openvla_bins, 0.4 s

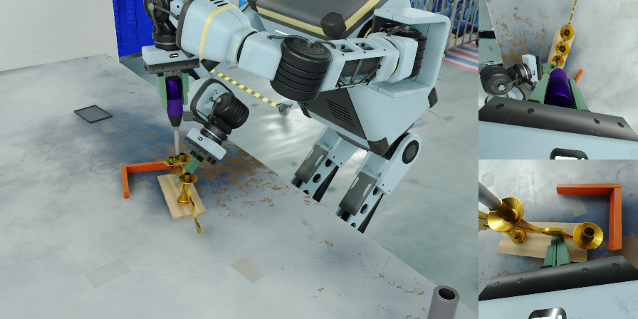R -145 45 1288, -60 80 -3, -57 -39 72, 0. L -143 -130 1142, 1 88 47, -92 19 -34, 36. Base. Camera 1442, 1 -88 -48

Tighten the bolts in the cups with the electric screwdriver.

128 128 128 128 128 128 12 128 128 128 128 128 128 1 128 128 128
